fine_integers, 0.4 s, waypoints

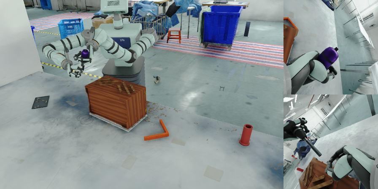R 615 -96 271, 2 99 -16, 94 -7 -34, 0, tips 16 34 89, 16 45 90, 6 38 53. L 747 -63 399, 69 -73 -5, -50 -51 70, 0, tips 11 -37 96, 17 -27 98, 5 -37 69. Base. Camera 1683 390 750, -86 -13 -49, -13 99 -4
61480,-9597,27114,-14999,-10287,-9014,0,1555,3434,8930,1595,4483,9035,559,3788,5266,74712,-6285,39947,17559,-332,11725,0,1086,-3684,9605,1692,-2740,9788,483,-3694,6889,0,0,0

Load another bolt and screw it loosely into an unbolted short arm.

61528,-9242,27429,-14873,-10246,-9004,0,1724,4436,8317,1794,3597,8483,558,3791,5259,74543,-6463,39633,17615,-346,11681,0,2582,-5214,9038,2096,-828,8273,506,-3628,6199,2,-12,2
